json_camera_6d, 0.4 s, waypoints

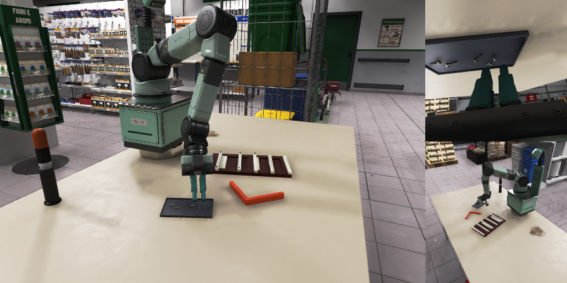R -39 161 809, 8 91 -41, 99 -4 11, 14. Camera 450, 0 -95 -32
{"arm": {"position": [-0.039, 0.161, 0.809], "rotation": [-0.085, 0.414, 0.906, 0.993, -0.038, 0.111], "gripper": 0.014}}

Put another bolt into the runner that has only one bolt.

{"arm": {"position": [-0.039, 0.179, 0.815], "rotation": [-0.092, 0.415, 0.905, 0.992, -0.041, 0.119], "gripper": 0.014}}
